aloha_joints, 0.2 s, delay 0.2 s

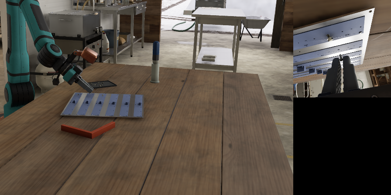R joints 59 -1 128 68 42 -104, 492 -443 36, 76 -5 -65, 7 100 0, 6. Base. Camera 667 -2103 502, 4 96 -29, 100 -3 3
[1.028, -0.015, 2.230, 1.191, 0.742, -1.821, 0.05, 0.000, 0.000, 0.000]

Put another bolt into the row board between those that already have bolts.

[1.033, -0.010, 2.235, 1.207, 0.746, -1.837, 0.00, 0.000, 0.000, 0.000]
